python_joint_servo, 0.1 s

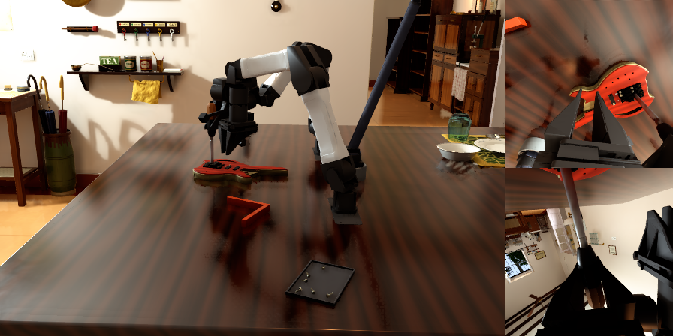R joints 28 5 131 -37 73 -2, 463 -28 916, 69 71 -14, -71 70 0, 27. L joints 37 23 79 76 90 -107, 402 95 871, 3 -1 -100, 59 -81 3, 24. Camera 263 1599 1262, 4 -96 -28, -100 -4 1
right.servo_j([0.496, 0.082, 2.283, -0.645, 1.277, -0.039])
right.gripper.move(0.027)
left.servo_j([0.647, 0.406, 1.378, 1.328, 1.575, -1.863])
left.gripper.move(0.024)

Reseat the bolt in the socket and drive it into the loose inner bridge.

right.gripper.move(0.017)
